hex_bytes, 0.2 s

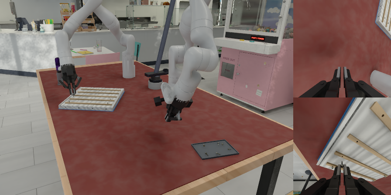R -414 416 1162, 21 90 -39, 88 -1 47, 6. L 95 404 819, -24 86 44, -19 -49 85, 6. Camera 489, 0 36 93, 100 0 0

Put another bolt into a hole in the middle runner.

811804817800800800FF36CE73078A9057E05AEE7B
